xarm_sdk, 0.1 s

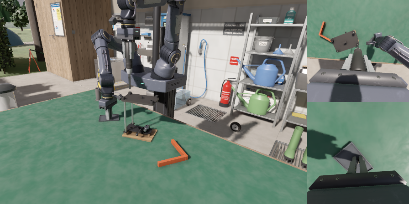R 495 107 15, 0 -1 -100, 95 31 0, 8. L 472 263 383, 1 0 -100, 0 -100 0, 33. Base. Camera 1046 920 501, -70 -61 -37, -66 75 3
right.set_servo_cartesian([495.3, 106.7, 15.1, -179.7, 0.2, 108.0])
right.set_gripper_position(65)
left.set_servo_cartesian([472.0, 263.4, 382.9, -179.8, -0.3, -0.3])
left.set_gripper_position(251)
base.move(0.0, 0.0, 0.0)

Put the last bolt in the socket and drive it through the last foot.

right.set_servo_cartesian([495.2, 106.9, 14.3, -179.7, 0.2, 108.0])
right.set_gripper_position(3)
left.set_servo_cartesian([472.1, 263.5, 383.9, -179.8, -0.3, -0.2])
left.set_gripper_position(1)
base.move(0.0, -0.1, 0.0)
